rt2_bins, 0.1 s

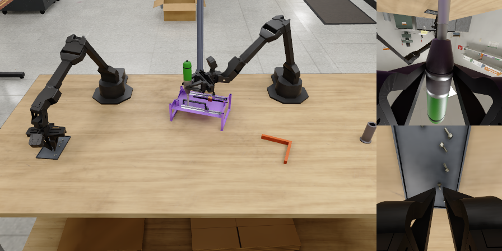R 519 -638 25, 1 0 -100, -2 100 0, 11. L 295 -68 201, 40 -92 5, 92 40 1, 36. Camera 1519 -42 956, -78 -1 -63, -1 100 -1

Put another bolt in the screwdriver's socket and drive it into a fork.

0 128 128 125 128 128 128 211 128 129 132 126 127 128 154
